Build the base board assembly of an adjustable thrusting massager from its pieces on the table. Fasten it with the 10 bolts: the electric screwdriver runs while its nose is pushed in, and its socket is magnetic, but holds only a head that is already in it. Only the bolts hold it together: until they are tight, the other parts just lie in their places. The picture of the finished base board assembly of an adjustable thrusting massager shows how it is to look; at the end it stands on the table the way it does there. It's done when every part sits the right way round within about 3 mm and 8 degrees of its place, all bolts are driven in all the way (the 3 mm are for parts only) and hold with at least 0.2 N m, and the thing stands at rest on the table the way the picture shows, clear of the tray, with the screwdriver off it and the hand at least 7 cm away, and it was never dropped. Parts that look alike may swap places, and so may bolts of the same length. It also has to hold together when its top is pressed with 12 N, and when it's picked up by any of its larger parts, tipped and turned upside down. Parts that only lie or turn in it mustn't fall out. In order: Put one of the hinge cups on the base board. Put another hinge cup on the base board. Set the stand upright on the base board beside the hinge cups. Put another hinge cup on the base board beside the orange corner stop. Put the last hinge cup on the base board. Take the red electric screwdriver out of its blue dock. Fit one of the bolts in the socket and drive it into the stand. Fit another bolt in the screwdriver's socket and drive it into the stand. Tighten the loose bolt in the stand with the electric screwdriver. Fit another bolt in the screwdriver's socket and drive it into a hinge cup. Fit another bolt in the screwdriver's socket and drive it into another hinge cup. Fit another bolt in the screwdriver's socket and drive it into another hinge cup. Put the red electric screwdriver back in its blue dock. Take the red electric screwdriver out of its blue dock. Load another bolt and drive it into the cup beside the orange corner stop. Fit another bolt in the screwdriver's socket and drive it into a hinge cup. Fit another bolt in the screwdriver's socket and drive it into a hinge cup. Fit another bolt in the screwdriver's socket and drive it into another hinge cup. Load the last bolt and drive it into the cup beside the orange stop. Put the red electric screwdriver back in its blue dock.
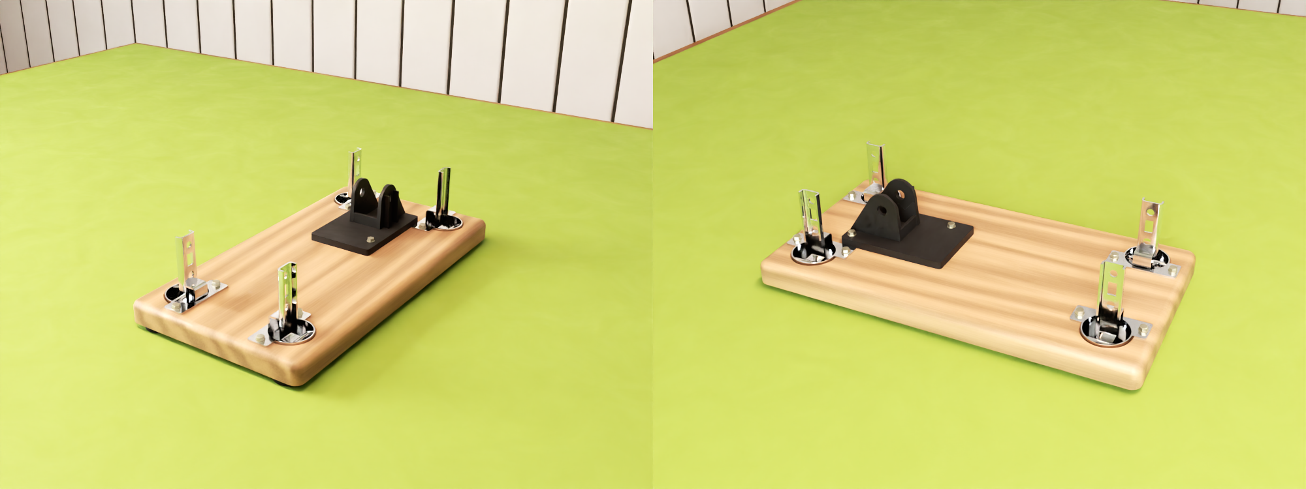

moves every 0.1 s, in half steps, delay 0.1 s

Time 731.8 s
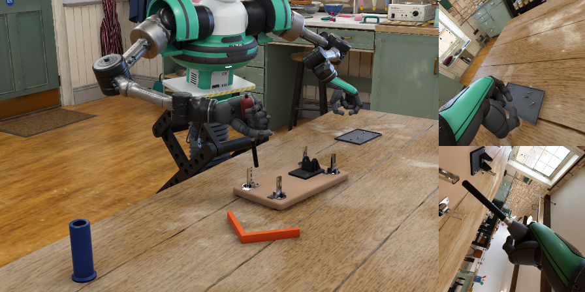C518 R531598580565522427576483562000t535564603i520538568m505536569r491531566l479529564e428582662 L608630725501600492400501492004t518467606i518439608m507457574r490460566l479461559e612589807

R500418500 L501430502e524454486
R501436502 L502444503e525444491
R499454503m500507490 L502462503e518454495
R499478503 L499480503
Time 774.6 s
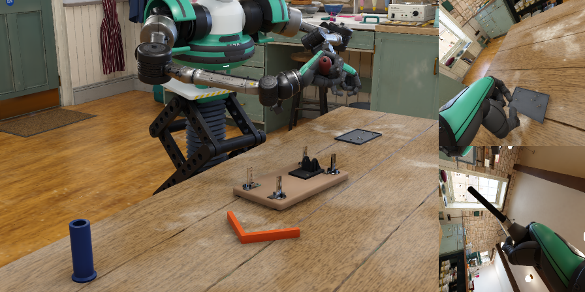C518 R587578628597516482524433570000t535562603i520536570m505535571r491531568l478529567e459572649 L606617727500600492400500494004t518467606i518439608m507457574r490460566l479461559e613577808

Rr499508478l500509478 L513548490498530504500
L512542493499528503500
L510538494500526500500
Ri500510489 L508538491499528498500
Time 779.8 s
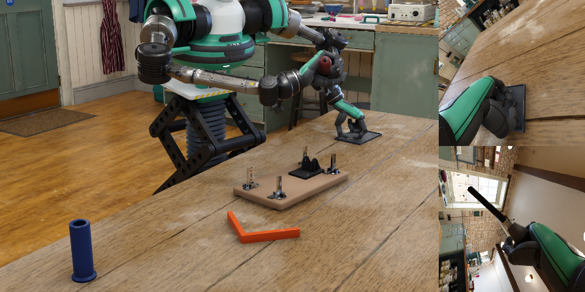C518 R587578628597516482524433570000t535562603i520536570m505535571r491531568l478529567e459572649 L611651719499600492404501527004t518467606i518439608m507457574r490460566l479461559e609585811

L500504500
L500504500
L500498500
hold
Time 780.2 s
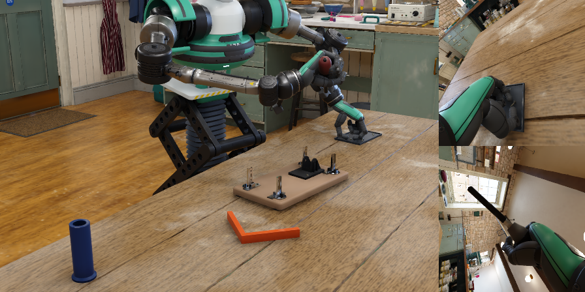C518 R587578628597516482524433570000t535562603i520536570m505535571r491531568l478529567e459572649 L611651719499600492404501527004t518467606i518439608m507457574r490460566l479461559e609585811

hold
hold
L498500501
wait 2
Rm500506482
L500494500t500497499i500503499m500500499r500500499l500500499
Lt500496498i500504498m500500497r500500497l500500497
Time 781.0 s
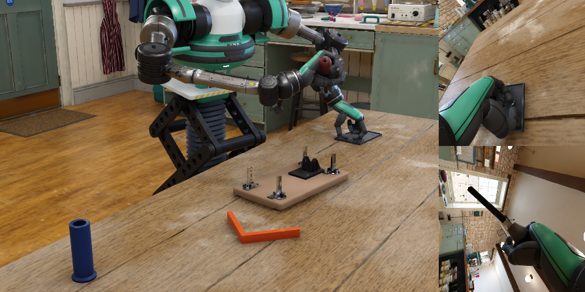C518 R587578628597516482524433570000t535562603i520536570m506535571r491531568l478529567e459572649 L611651719499600492404501527004t518467606i518439608m507457574r490460566l479461559e609585811

L500502500m500500497
Rm499506482 Li500502499m500500497r500500497l500500497
Ri499510488 L500496500t500499500i500501500m500500497r500500497
Li500501500m500500497r500500497l500499498
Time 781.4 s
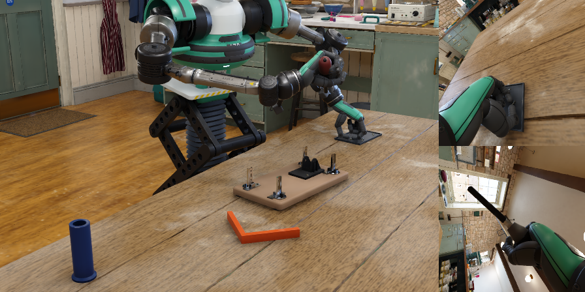C518 R587578628597516482524433570000t535562603i520536570m506535571r491531568l478529567e459572649 L611651719499600493404501527000t518463604i519443606m507457570r490460562l479460556e609585811

Lt500499500i500501500m500500497r500500497l500499498
Lt500498500i500502500m500500497r500499498l500499498
Lm500500497r500499498l500499498
Lm500499498r500499499
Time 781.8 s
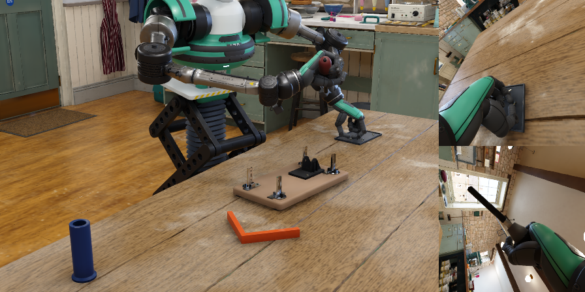C518 R587578628597516482524433570000t535562603i519536570m506535571r491531568l478529567e459572649 L611651719499600492404501527000t518461605i519444606m507457566r490460559l478459553e609585811

Ri500510488 Lt500499500i500501500r500498499
Lt500498500i500501500
L498500501i500502500
hold
Lt500499500i500502500
L500502500t500498500
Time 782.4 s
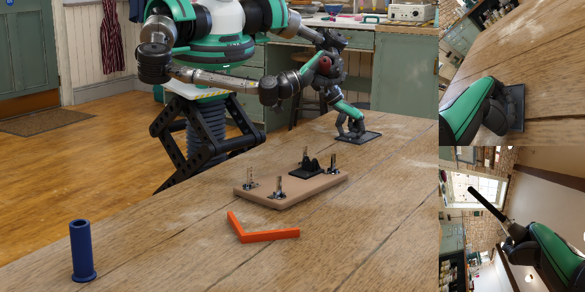C518 R587578628597516482524433570000t535562603i519536570m506535571r491531568l478529567e459572649 L611651719499600492404501527000t518459605i519446606m507456565r490458558l478459552e609585811

hold
Li500502499
Rl500509478 Lt500498500
hold
hold
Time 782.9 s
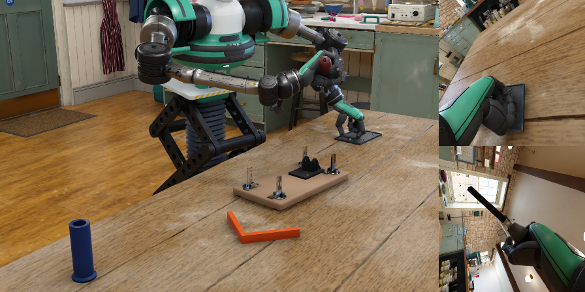C518 R587578628597516482524433570000t535562603i519536570m506535571r491531568l478529567e459572649 L611651719499600492404501527000t518458605i519446607m507456565r490458558l478459552e609585811

Ri501510489
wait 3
L501496502t500499500
Rm499506482 L501490502i500502500m500500501l500500501
L500484500r500500501
L498476501m500500501l501501501
Ri500510489 L498470501m500500501r500501501
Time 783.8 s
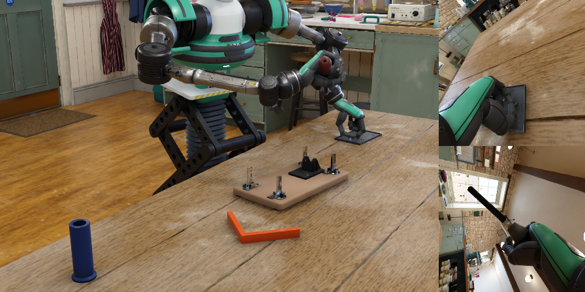C518 R587578628597516482524433570000t536562603i520536570m505535571r491531568l478529567e459572649 L611649719499600492404501527000t517458605i519447608m507456565r490458558l478459553e609584812

L500474500
L500486500m500500501
Ll500500501
hold
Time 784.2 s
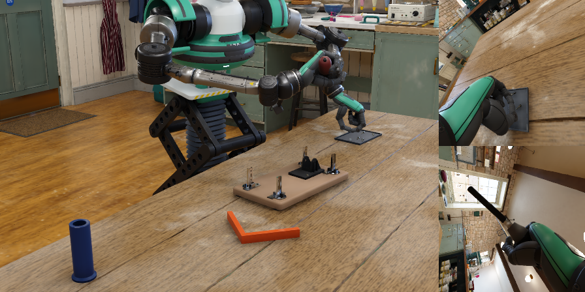C518 R587578628597516482524433570000t535562603i520536570m505535571r491531568l478529567e459572649 L611645719499600492404501527000t517459606i519447608m507456566r490458559l479460553e610583812

Lr499500501
hold
Rl501510477
Lm500500501
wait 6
L498494501t501496498i501505498
L501478502500504500500t502489493i502511493
L502468503503508501500t503482488i504516488m500500499r500500499l500500499
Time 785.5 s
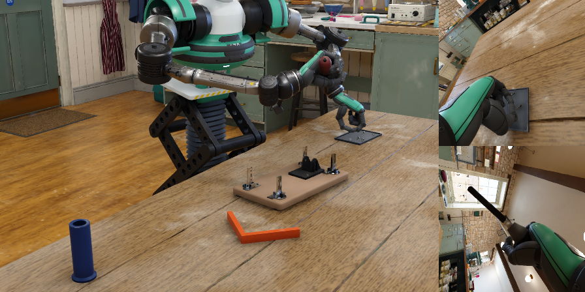C518 R587578628597516482524433570000t535562603i520536570m505535571r491531568l479529567e459572649 L611644719499600492404501527000t518458606i519447608m507456567r490459560l479460554e610583812

Ri499510489 L504476502501520502500t503480486i504518486m500500497r500499498l500499498
Rl500509478 L505490504501528502500t503483489i503515489r500499497
L506496506501534502500t503483488i503516488m500500497l500499498
L503498505501534502500i504516489
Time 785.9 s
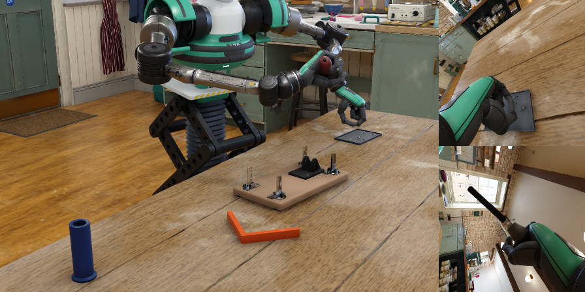C518 R587578628597516482524433570000t535562603i519536570m505535571r491531568l478529567e459572649 L612640720497600494408500539000t517457605i519448607m507456565r490458558l478459553e610578816

L503498505500532500500t502490493i502510493m500500502r500501502l501501501
L503500505497530499500t501499499i500501499m499500506r501503504l501501503
L505500504497524499500t501510503i499491501m499501506r500501505l500501505
Ri500510488 L502500503497514499500t500510503m500500503r500500504l500501503
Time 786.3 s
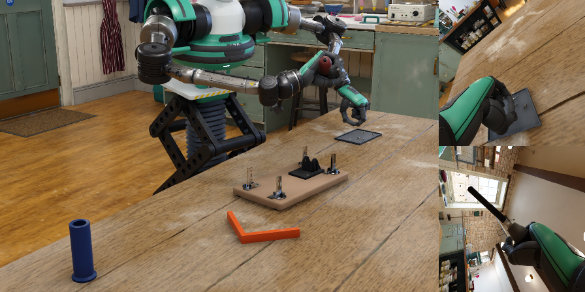C518 R587578628597516482524433570000t535562603i519536570m505535571r491531568l478529567e459572649 L613640721496600495420500560000t517458605i519448607m507456566r490459559l479459553e610573821

L501498502499506498500t500508501m500501504r500500502
Lr500500502l500500502
Lm500500503r500500502l500500502
Lm500499502r500500502
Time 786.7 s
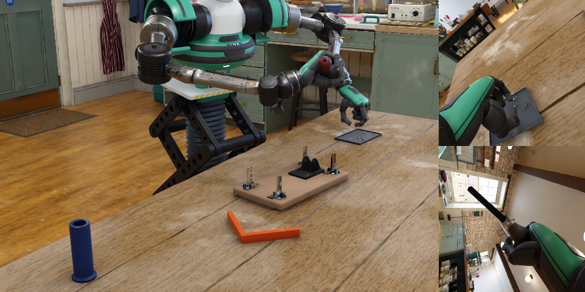C518 R587578628597516482524433570000t535562603i519536570m505535571r491531568l478529567e459572649 L613640721496600495424501565004t518467607i518439608m506457572r490460564l478460557e610571823

Lr500500502l501501502
Ri501510489
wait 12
Ri500510489
hold
hold
hold
hold
hold
hold
L497504499500496500500
L495510496500488500500
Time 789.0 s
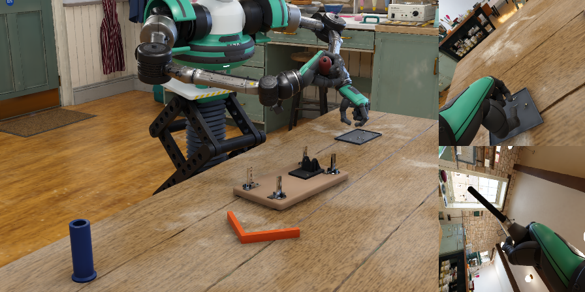C518 R587578628597516482524433570000t536562603i520536570m505535571r491531568l478529567e459572649 L613640721496600495424501565005t518467607i518439608m506456574r490460566l479461560e610571823

L492518493500476500500
L489522493500468500500
L488524495500468500500
L491526496500470500500
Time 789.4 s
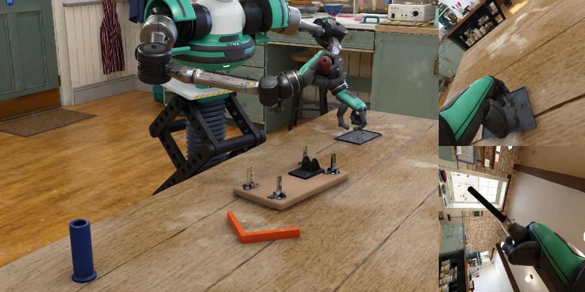C518 R587578628597516482524433570000t536562603i520536570m505535571r491531568l478529567e459572649 L611644720497600494414500550005t518467607i518439608m506456574r490460566l479461560e610577819

L494526497500480500500e501524477
L496528498500490500500
L500520500
hold
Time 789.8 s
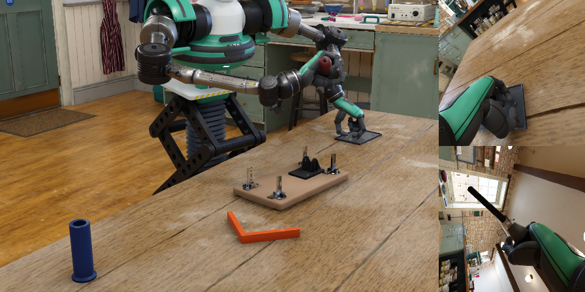C518 R587578628597516482524433570000t536562603i520536570m505535571r491531568l478529567e459573649 L610650719497600493408500539005t518467607i518439608m506456574r490460566l479461560e610582814

hold
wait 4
L498500501
L500504500
Rl501510477 L500506500
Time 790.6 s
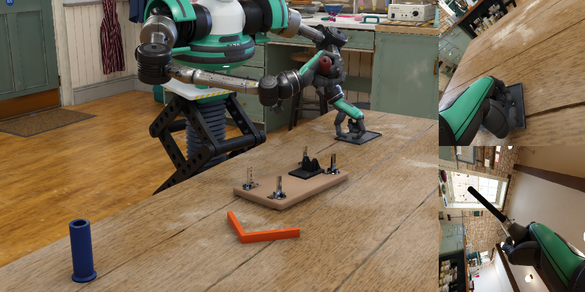C518 R587578628597516482524433570000t535562603i520536570m505535571r491531568l478529567e459572649 L610650719497600493408500539005t518467607i518439608m506456574r490460566l479461560e609583814

L500504500
L498504501
L498504501
L500498500
